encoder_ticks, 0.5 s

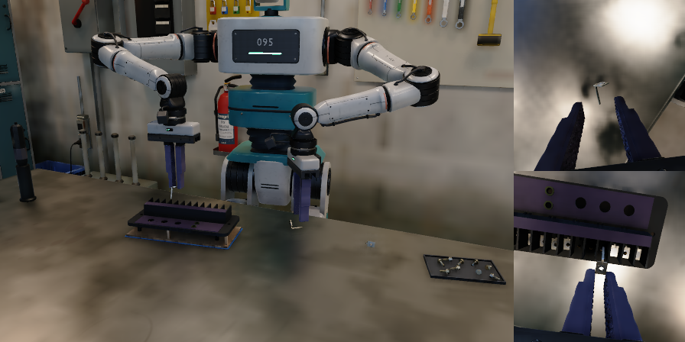R joints 89 42 -106 108 -96 75 67, 425 -174 112, 0 0 -100, 1 -100 0, 13. L joints 69 42 -96 112 -112 78 10, 378 159 42, 0 0 -100, -89 -45 0, 40. Torso joints 395. Base. Camera 1460 332 495, -92 -25 -29, -26 97 0
3066,2521,844,3279,957,2900,2812,13,2839,2525,953,3325,773,2933,2165,40,395,0,0,2048

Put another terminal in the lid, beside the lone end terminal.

3034,2512,831,3262,927,2874,2814,0,2839,2525,953,3325,773,2932,2165,40,395,0,0,2048
